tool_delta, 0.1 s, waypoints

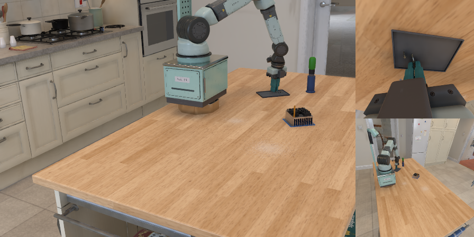R 481 623 2127, -7 99 12, -88 0 -47, 6. Camera 642, -1 34 94, 100 4 0

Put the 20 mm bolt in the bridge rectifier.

R508503454502490506494
